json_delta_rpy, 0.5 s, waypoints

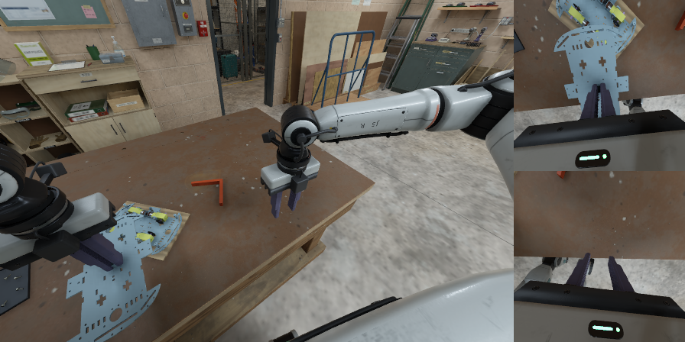R 395 -186 143, 1 -1 -100, 14 -99 1, 44. L 374 226 164, 0 0 -100, 28 -96 0, 7. Base. Head -18 43. Camera 149 -25 554, 70 -23 -68, -31 -95 0

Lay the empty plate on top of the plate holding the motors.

{"right": {"position": {"x": -9.1, "y": -17.9, "z": 0.6}, "rotation": {"roll": 0.2, "pitch": 0.3, "yaw": -2.9}}, "left": {"position": {"x": 10.2, "y": -18.5, "z": 0.2}, "rotation": {"roll": 0.1, "pitch": 0.1, "yaw": -2.4}, "grip": 0.00}, "base": {"forward": 0.0, "left": 0.0, "turn_left": 0.2}, "head": {"pan": 0.1, "tilt": 0.0}}
